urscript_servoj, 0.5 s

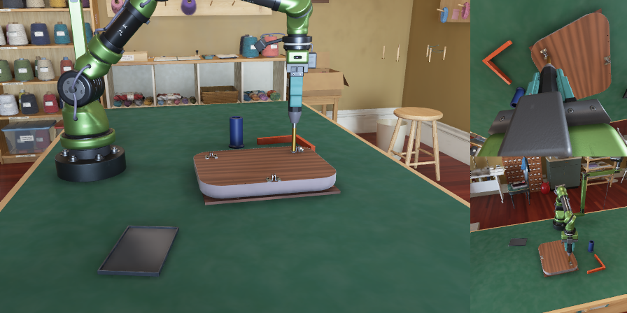R joints 15 38 11 68 -33 89 -17, 512 -77 175, 0 0 -100, -25 -97 0, 32. Camera 200 -1078 375, 15 94 -32, 99 -16 -1
servoj([0.2630, 0.6583, 0.1937, 1.1788, -0.5835, 1.5618, -0.2893])
rq_move(167)

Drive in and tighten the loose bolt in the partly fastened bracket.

servoj([0.2639, 0.6612, 0.1945, 1.1931, -0.5764, 1.5382, -0.2785])
rq_move(252)
